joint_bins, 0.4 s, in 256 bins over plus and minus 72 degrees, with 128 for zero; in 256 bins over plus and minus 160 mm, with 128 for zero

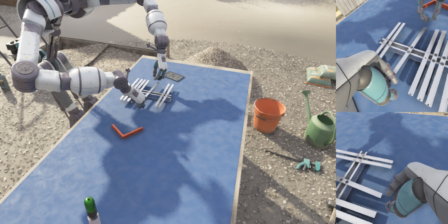R joints 74 60 -74 104 73 -51 56, 648 -216 64, -33 46 -83, 93 0 -37, 12, tips 21 42 153, 34 74 155, 9 74 155. L joints 113 44 -120 99 95 -38 17, 653 132 72, -38 -1 -92, -73 62 30, 12, tips 22 -41 153, 34 -74 155, 9 -74 154. Torso joints 489. Base. Camera 1222 -1429 968, -23 77 -59, 95 30 2

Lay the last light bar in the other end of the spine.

128 128 128 128 128 128 128 28 128 128 128 128 128 128 128 128 128 128 136 124 134 113 137 179 27 128 128 128 128 128 128 128 128 128 128 128 128 128
